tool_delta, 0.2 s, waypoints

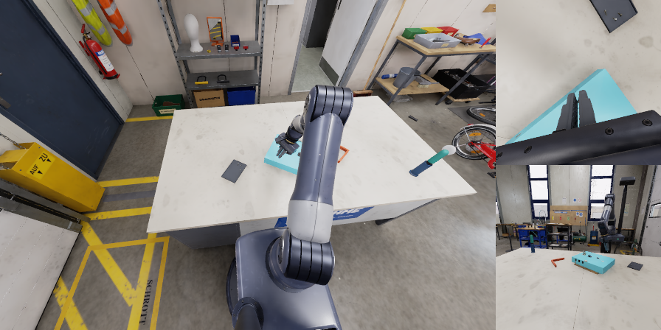R 174 706 581, -27 96 0, -67 -19 72, 6. Base. Head -6 54. Camera 843, 0 81 59, 100 0 0

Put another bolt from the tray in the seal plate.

R454473487509482482498
